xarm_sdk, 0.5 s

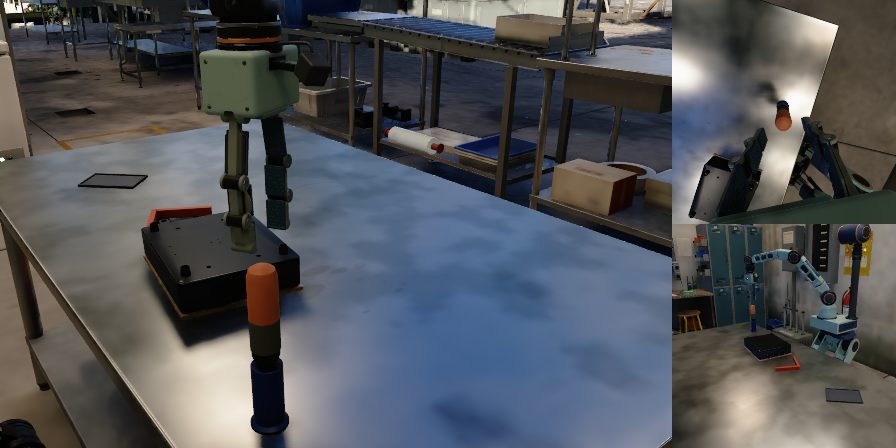R 396 -453 271, -1 -4 -100, -86 -50 3, 62. Base. Camera 85 -1018 532, 54 75 -38, 81 -59 -1
arm.set_servo_cartesian([396.0, -453.4, 270.9, 178.3, -1.4, -59.6])
arm.set_gripper_position(384)
base.move(0.0, 0.0, 0.0)

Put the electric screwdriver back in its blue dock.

finish()
